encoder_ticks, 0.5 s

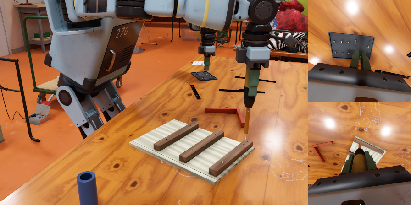R joints 121 31 -104 57 -80 84 4, 648 -296 200, 1 0 -100, 35 -94 0, 32. L joints 76 84 -78 124 -108 69 73, 345 403 54, 2 -3 -100, 51 -86 3, 7. Torso joints 430. Base. Camera 729 -1104 471, -39 84 -37, 91 41 -2
3421,2398,868,2692,1143,3005,2096,32,2912,3009,1163,3459,822,2835,2874,7,430,0,0,2048

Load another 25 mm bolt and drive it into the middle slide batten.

3422,2398,868,2693,1144,3006,2097,0,2879,3004,1144,3434,789,2806,2915,9,430,0,0,2048
